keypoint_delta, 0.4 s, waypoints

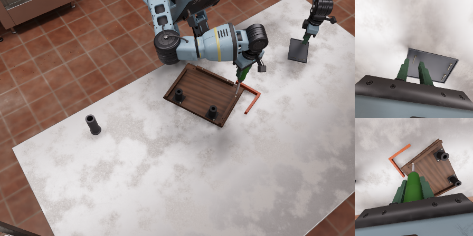R 274 985 757, -3 100 4, -81 0 -58, 33. L 671 1163 1110, 0 100 0, -28 0 -96, 25. Base. Camera 1961, 1 88 48, 100 -1 0

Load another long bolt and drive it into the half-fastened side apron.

R500499500473500481527500520 L500501500503500509497500490 B500500500
